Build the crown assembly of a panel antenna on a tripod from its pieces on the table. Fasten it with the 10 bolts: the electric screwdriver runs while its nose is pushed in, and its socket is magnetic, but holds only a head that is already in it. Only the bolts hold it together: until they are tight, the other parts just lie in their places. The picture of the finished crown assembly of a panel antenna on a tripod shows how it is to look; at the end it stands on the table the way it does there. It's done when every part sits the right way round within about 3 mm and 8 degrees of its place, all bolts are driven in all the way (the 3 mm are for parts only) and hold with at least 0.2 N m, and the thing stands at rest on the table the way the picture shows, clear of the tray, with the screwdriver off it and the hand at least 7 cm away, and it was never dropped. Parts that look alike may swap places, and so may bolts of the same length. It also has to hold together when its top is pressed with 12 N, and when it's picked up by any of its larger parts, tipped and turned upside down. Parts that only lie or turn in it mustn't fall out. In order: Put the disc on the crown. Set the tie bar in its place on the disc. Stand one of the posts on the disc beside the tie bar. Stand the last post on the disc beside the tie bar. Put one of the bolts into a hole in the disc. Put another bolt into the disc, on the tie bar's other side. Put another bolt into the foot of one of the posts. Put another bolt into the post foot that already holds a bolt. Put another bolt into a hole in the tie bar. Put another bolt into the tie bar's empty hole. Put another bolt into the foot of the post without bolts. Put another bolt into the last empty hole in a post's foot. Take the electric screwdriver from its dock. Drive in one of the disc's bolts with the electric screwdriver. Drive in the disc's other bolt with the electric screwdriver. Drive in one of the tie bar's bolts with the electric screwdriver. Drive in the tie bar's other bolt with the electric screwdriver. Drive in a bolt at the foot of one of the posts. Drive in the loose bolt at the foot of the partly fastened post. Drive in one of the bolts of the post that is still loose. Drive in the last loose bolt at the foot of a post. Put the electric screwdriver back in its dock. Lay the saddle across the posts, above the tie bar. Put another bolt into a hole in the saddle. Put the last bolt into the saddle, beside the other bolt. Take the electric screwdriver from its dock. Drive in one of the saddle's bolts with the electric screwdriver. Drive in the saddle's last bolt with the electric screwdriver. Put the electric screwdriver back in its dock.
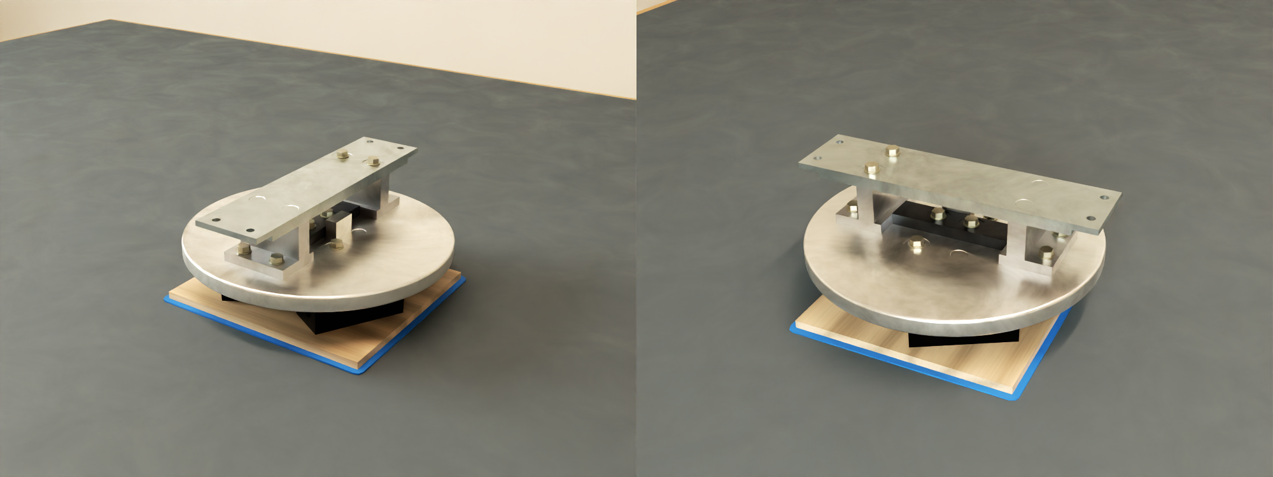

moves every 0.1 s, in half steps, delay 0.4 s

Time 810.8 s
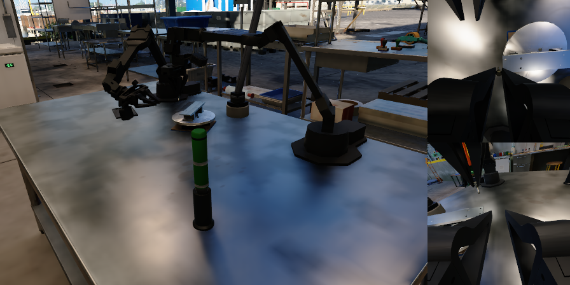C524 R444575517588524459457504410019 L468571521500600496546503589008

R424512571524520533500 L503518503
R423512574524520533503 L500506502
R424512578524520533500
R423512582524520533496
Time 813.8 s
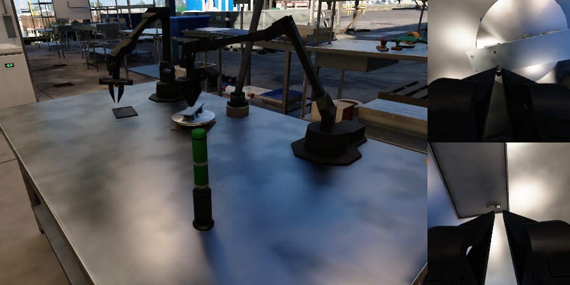C524 R382599604489599492408487464012 L477584530500600496555503583008

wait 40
L497484503
hold
hold
hold
hold
hold
hold
hold
hold
hold
hold
R495494495 L497482503
R496506493499502502500 L492478502503500505500
R498520490500504502500 L490476500504500507500
R498532492 L490482500503500505500
R498532492 L492488500
R497528495 L492492500501500504500
R497520495 L492494502
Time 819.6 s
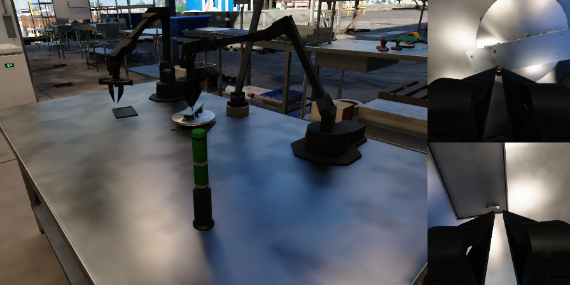C524 R381599603488599492408486464012 L477584530500600496555503583008

R497512497 L494496501500500502500
L494496501
R500502498500500500500 L494496501
hold
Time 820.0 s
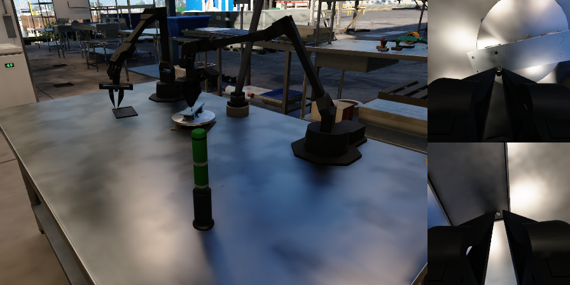C524 R381605603488599493407487465012 L477584529499600497555503583008

hold
hold
hold
hold
hold
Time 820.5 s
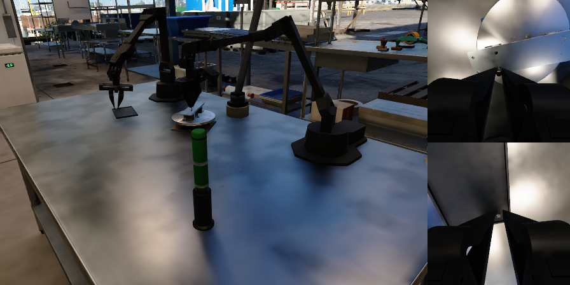C524 R381606602488599492407486465012 L477584529499600496555503583008

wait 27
R500502498500500500489
hold
hold
R500502500
L497496503
hold
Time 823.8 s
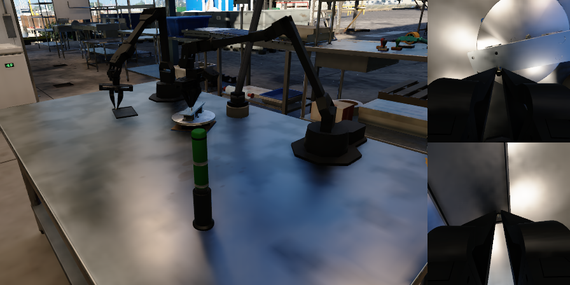C524 R381606602488599492407486465006 L476584529499600496555503583008

L499496506
L500496508502500500500
L502496510
L503496514502502500500
L506496515
L506496517
L509496519
L509496520504504499500
L511496522
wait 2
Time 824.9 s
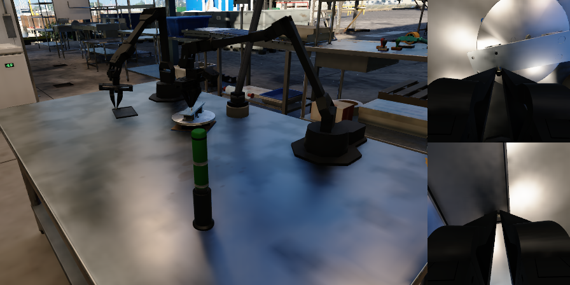C524 R381606602488599492407486465003 L476584529499600496555503584008

hold
hold
hold
hold
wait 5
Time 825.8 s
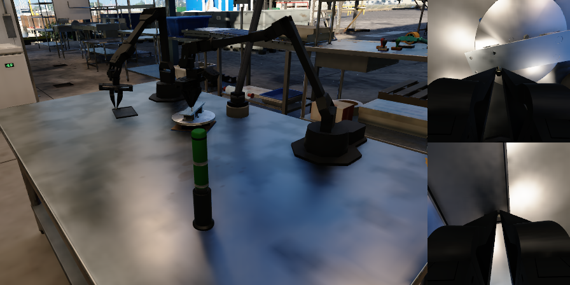C524 R381606602488599492407486465003 L477584530500600497555502583008

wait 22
R500500500 L508496515
R500486492499500502500 L502496508502502500500
R499476486497500503500 L498496499502500500500
R503484487 L497496495500498500500
R503496487497498503500 L496496493
R502502489 L494496491
R500502492499500502500 L493496489
L492496485
L492496485498496500500
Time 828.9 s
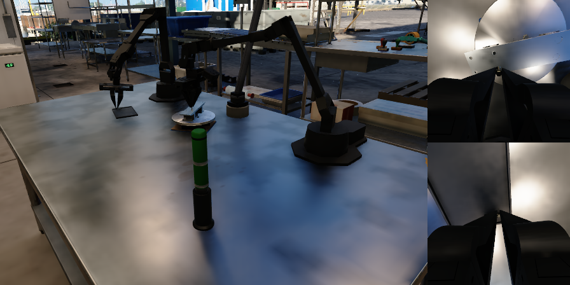C524 R382605602489599493407487465003 L477584530500600498555502583008

L492496483
L492496483
L492492485
hold
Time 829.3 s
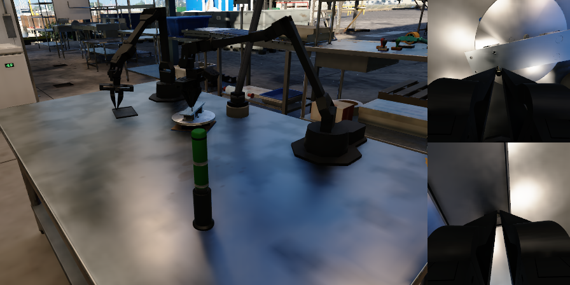C524 R382606601487599492407485466003 L477584530500600497555502583008

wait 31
R501500498500498500515
R501500498500498500509
hold
hold
hold
